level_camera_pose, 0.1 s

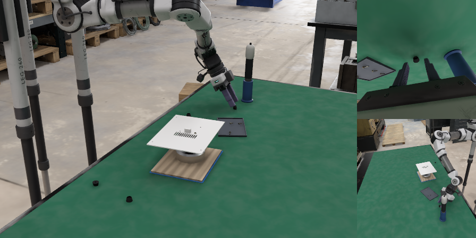R 203 637 1613, 47 86 -17, 32 0 95, 40. Base. Camera 670, 0 40 92, 100 1 0
R551659653547586483532500595040 B500500500

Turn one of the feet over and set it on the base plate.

R551662653547586483533500594027
